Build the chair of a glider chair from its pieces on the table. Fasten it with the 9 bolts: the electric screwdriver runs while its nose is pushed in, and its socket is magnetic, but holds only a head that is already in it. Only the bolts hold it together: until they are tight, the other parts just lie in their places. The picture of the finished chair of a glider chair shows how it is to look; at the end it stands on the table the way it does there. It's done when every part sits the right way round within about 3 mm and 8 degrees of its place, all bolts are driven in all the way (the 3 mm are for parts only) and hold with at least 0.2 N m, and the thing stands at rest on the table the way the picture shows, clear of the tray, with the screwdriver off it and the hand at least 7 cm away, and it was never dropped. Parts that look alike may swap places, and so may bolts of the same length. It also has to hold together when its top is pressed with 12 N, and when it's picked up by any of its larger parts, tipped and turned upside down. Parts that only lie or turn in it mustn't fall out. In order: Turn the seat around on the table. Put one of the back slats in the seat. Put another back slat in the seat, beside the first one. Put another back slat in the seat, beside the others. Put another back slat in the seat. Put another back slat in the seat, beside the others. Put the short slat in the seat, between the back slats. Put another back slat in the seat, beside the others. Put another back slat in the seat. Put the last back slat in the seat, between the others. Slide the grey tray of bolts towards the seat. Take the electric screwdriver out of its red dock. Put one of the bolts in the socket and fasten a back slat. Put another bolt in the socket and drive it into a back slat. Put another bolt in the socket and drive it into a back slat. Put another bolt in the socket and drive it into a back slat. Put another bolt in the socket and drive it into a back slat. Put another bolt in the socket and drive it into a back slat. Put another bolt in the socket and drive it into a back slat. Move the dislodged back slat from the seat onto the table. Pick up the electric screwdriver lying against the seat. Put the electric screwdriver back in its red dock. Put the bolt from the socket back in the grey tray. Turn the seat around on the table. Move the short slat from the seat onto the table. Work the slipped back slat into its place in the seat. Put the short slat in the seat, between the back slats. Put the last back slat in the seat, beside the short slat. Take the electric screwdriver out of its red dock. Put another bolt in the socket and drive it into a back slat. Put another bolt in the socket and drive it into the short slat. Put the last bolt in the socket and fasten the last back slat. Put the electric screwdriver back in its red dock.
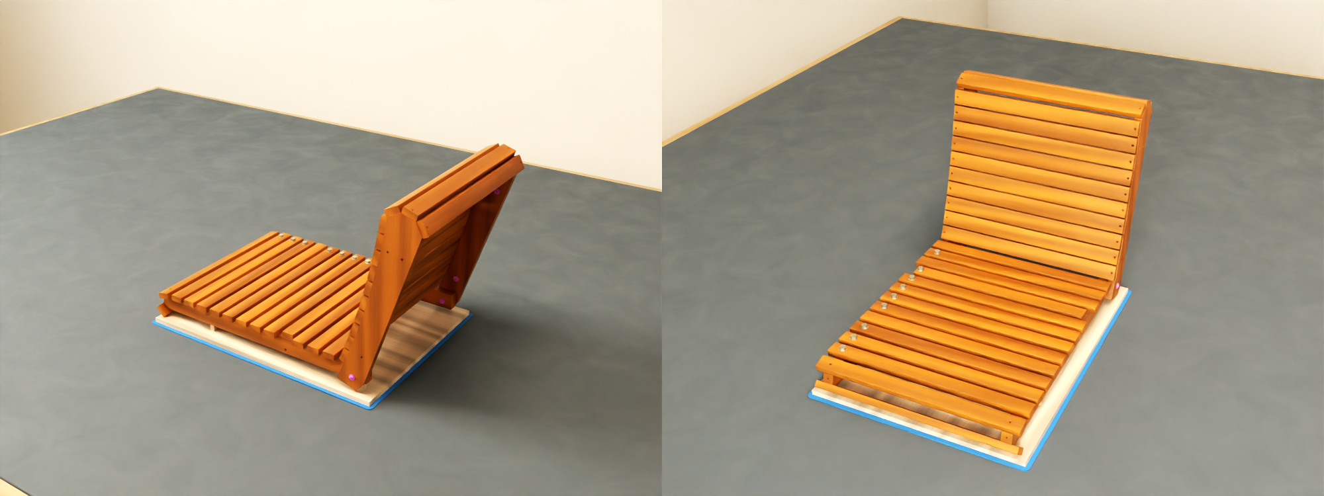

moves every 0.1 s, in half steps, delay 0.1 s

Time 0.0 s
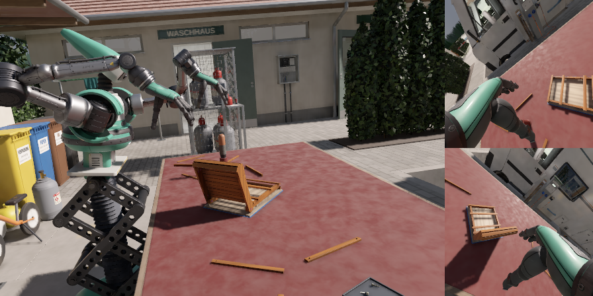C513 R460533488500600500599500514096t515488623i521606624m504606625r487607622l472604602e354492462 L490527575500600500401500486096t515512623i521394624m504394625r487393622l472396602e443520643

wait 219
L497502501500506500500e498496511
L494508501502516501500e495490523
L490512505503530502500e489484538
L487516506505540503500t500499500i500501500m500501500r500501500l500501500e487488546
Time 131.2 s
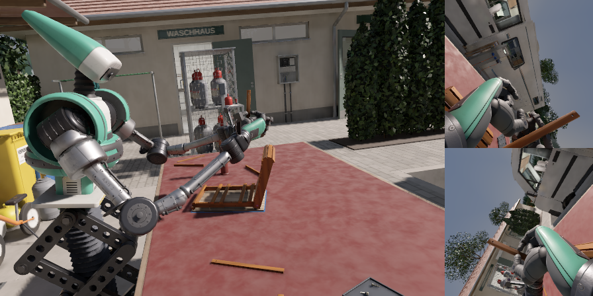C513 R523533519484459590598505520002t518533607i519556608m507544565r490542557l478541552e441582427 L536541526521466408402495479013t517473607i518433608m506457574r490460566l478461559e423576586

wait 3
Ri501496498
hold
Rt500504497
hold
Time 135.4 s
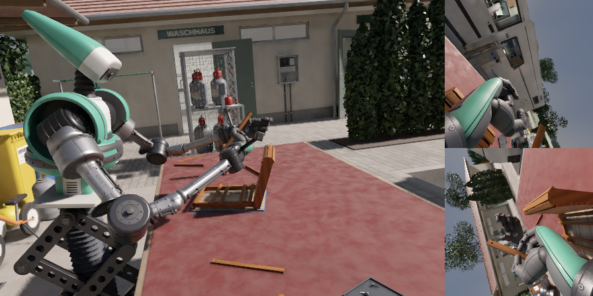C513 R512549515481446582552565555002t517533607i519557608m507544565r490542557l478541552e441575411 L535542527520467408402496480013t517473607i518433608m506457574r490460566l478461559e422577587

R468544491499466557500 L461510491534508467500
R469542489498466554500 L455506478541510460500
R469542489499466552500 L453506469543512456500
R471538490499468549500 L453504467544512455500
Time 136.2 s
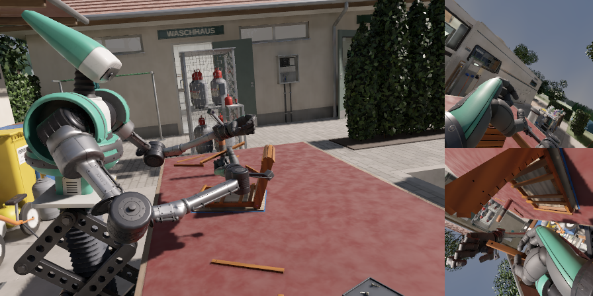C513 R500565511489436576472575560002t517534607i519557608m507544565r490542557l478542552e442574410 L518547520503513401414550504013t517473607i518433608m506457574r490460566l478461559e418579587

R486516496500486522500 L451502465543512456500
R489512498501488517500 L454502468540510461500
R494508498 L459504468535510465500e501484520
L463506469532508469500
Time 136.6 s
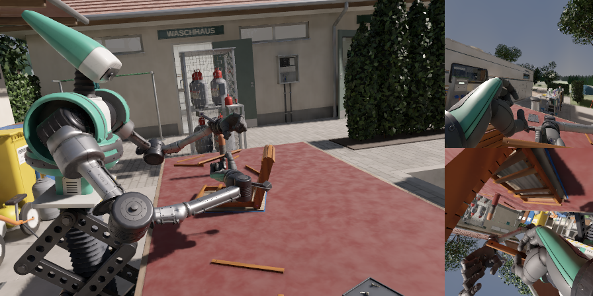C513 R498568510492434575454569556002t517534607i519557608m507544565r490542557l478541552e442575411 L508549513504541409433569528013t517473607i518433608m506457574r490460566l478461559e417577590

L471510467526506474500
L479512467520506480500
L489514469513504487500
R500500500499500502500 L496514473
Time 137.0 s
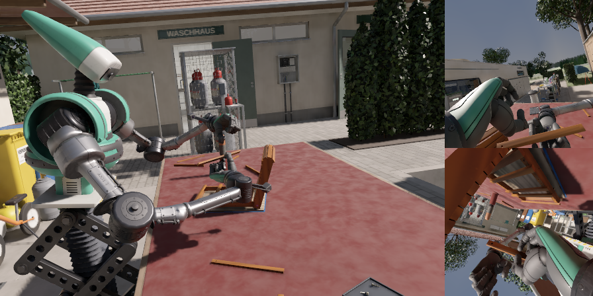C513 R497568510492434575452568555002t517534607i519557608m507544565r490542557l478541552e442575412 L502552507509556418448573544013t517473607i518433608m506457574r490460566l478461559e418575593

L501510484
hold
hold
hold
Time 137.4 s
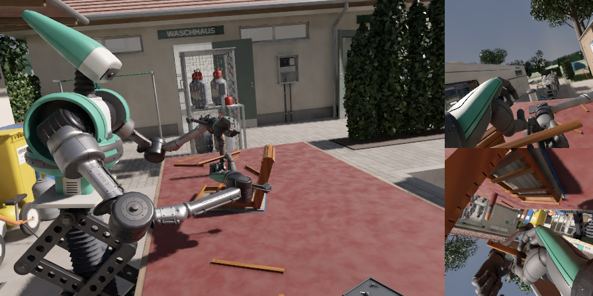C513 R497569510492434575452568555002t517534607i519557608m507544565r490542557l478541552e442575412 L502554504510558419450573546013t517473607i518433608m506457574r490460566l478461559e418575591

R498498499
hold
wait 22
Rt501504498
hold
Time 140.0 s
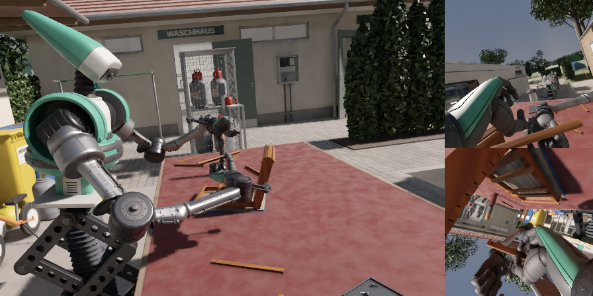C513 R497568510492434575452568555002t518534607i519557608m507544565r490542557l478541552e442575411 L502554504510558419450573546013t517473607i518433608m506457574r490460566l478461559e418575591

hold
Rt500504498
hold
hold
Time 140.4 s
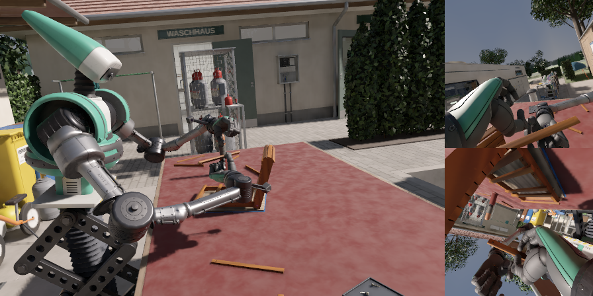C513 R497568510492434575452568555002t518533607i519557608m507544565r490542557l478541552e442575411 L502554504510558419450573546013t517473607i518433608m506457574r490460566l478461559e418575591

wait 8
L497502501
L490508505504500498500
L483518511507500497500
L476528515508500495500
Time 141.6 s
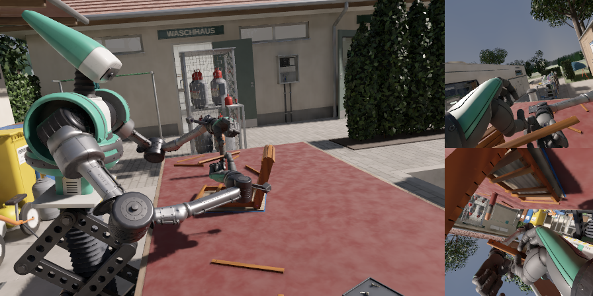C513 R497568510492434575452568555002t518533607i519557608m507544565r490542557l478541552e442575411 L501554504510559420451573547013t517473607i518433608m506457574r490460566l478461559e418576592

L473536516507500497500
L472538513508500495500
L477538506508502495500
L483540493508502495500
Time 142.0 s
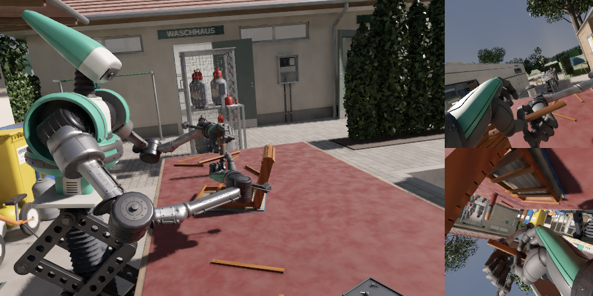C513 R497568510492434575452568555002t518533607i519557608m507544565r490542557l478541552e442575411 L496561507512562423452572551013t517473607i518433608m506457574r490460566l478461559e411577595

Ri501495497 L489538483507500497500
R500500500 L497524483
L499512490503500499500
L502504494
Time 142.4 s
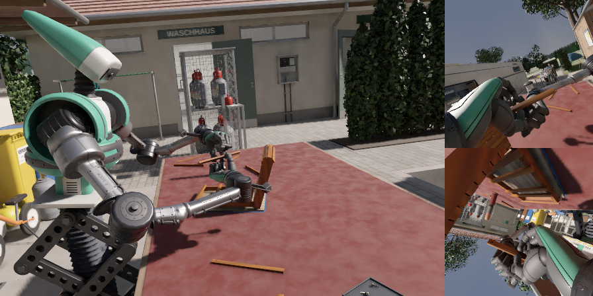C513 R497568510492434575452568555002t518533607i519557608m507544565r490542557l478541552e442575411 L494568505514565426454571554013t517473607i518433608m506457574r490460566l478461559e409579594

L501504496
hold
hold
Lt500499500i500501500
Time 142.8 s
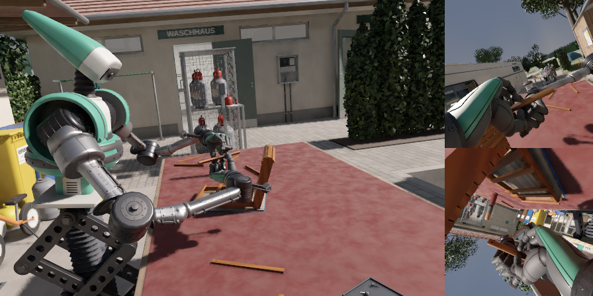C513 R497568510492434575452568555002t518533607i519557608m507544565r490542557l478541552e442575411 L494569504513566426454570554013t517473607i518433608m506457574r490460566l478461559e409579594

Lt500495500i500505500
hold
Li500505500
Lt500498500i500505500
Li500505500
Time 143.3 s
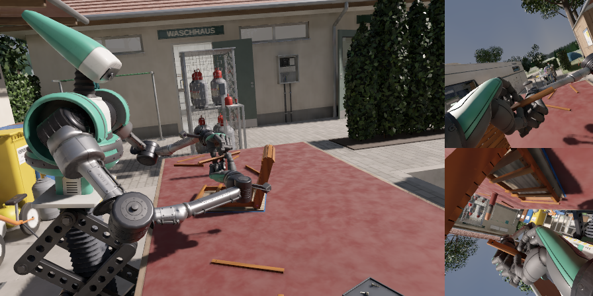C513 R497568510492434575452568555002t518533607i519557608m507544565r490542557l478541552e442575411 L494569504513566426454570554006t517468607i518438608m506457574r490460566l478461559e409579594

Lt500498500i500505500
Lt500497500i500505500
Lt500497500i500500499
Lt500501499i500502499
